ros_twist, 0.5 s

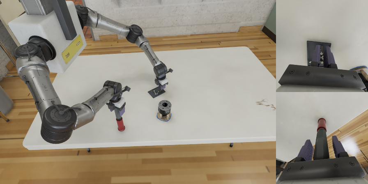R 375 -190 191, -1 0 -100, 96 -28 -1, 56. L 584 194 45, 10 10 -99, 66 -75 -1, 13. Base. Camera 669 -725 940, -20 67 -72, 97 23 -6

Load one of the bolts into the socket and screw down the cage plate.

right_twist: {linear: {x: 0.000, y: 0.000, z: 0.001}, angular: {x: 0.00, y: 0.00, z: 0.00}}
right_gripper: {position: 0.010}
left_twist: {linear: {x: 0.000, y: 0.000, z: 0.000}, angular: {x: 0.00, y: 0.00, z: 0.00}}
left_gripper: {position: 0.013}
cmd_vel: {linear: {x: 0.000, y: 0.000}, angular: {z: 0.000}}
